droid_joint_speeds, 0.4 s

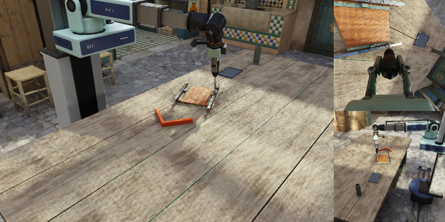R joints -15 87 99 99 27 -92 -10, 640 264 171, -19 42 -89, -37 81 46, 37. Torso joints 680. Base. Camera 1291 -750 610, -60 63 -50, 73 68 0

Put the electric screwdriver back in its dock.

[-0.33, 0.20, 0.009, 0.009, -0.32, -0.02, 0.39, 1.00, 0.000, 0.000, 0.000, 0.000]
